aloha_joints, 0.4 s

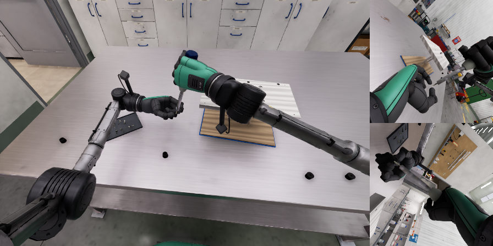R joints 63 36 -65 115 0 -27 -22, 581 55 259, 99 16 -7, -15 98 9, 0, tips 35 64 102, 20 38 67, 6 36 67, -9 33 63, -22 31 60. L joints 44 13 -8 59 99 -97 7, 514 80 117, -69 -72 -3, -72 68 14, 3, tips 18 -34 106, 18 -60 108, 7 -44 67, -10 -41 59, -22 -40 53. Torso joints 205. Base. Head 6 39. Camera 159 9 490, 65 9 -75, 11 -99 -2
[0.764, 0.231, -0.135, 1.033, 1.732, -1.698, 0.117, 0.03, 0.018, -0.034, 0.106, 0.018, -0.060, 0.108, 0.007, -0.044, 0.067, -0.010, -0.041, 0.059, -0.022, -0.040, 0.053, 1.104, 0.637, -1.142, 2.011, 0.000, -0.464, -0.390, 0.00, 0.035, 0.064, 0.102, 0.020, 0.038, 0.067, 0.006, 0.036, 0.067, -0.009, 0.033, 0.063, -0.022, 0.031, 0.060, 0.205, 0.000, 0.000, 0.000, 0.109, 0.678]

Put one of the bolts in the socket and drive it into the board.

[0.762, 0.231, -0.135, 1.035, 1.733, -1.698, 0.117, 0.04, 0.018, -0.034, 0.106, 0.018, -0.061, 0.108, 0.007, -0.044, 0.073, -0.010, -0.041, 0.065, -0.022, -0.039, 0.059, 1.173, 0.652, -1.157, 2.036, 0.078, -0.532, -0.399, 0.00, 0.034, 0.065, 0.102, 0.020, 0.044, 0.057, 0.005, 0.045, 0.059, -0.011, 0.044, 0.054, -0.022, 0.042, 0.048, 0.205, 0.000, 0.000, 0.000, 0.111, 0.678]
